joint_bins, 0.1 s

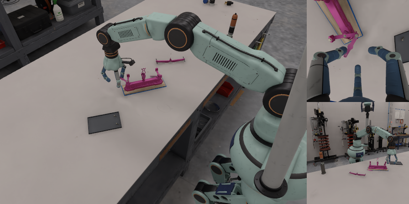R joints -7 59 46 -2 66 -82, 657 80 87, 0 -1 -100, 2 100 -1, 60, tips 0 -38 147, 33 19 146, -33 19 146. Torso joints 253. Base. Camera -14 649 836, 42 -54 -73, -79 -61 -1

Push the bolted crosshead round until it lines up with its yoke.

128 128 128 128 128 128 80 128 128 128 128 128 128 128 128 128 128 128 128 128
